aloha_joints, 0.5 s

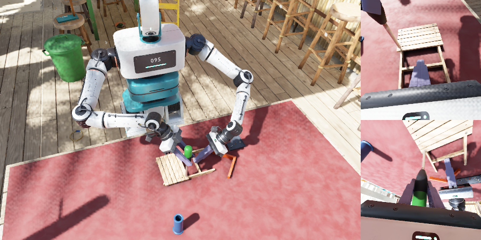R joints 73 27 -79 95 66 -56 14, 553 38 169, 36 52 -78, -82 58 0, 35. L joints 50 46 -71 84 110 -54 106, 476 106 33, 1 -72 -69, -100 0 -1, 0. Torso joints 369. Base. Camera 1231 -249 1186, -66 23 -72, 32 95 1
[0.878, 0.800, -1.247, 1.458, 1.918, -0.943, 1.850, 0.00, 1.274, 0.465, -1.385, 1.666, 1.153, -0.979, 0.252, 0.27, 0.369, 0.000, 0.000, 0.000]

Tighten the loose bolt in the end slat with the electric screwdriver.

[0.873, 0.792, -1.258, 1.444, 1.905, -0.942, 1.852, 0.00, 1.262, 0.462, -1.389, 1.655, 1.147, -0.967, 0.245, 0.00, 0.368, 0.000, 0.000, 0.000]
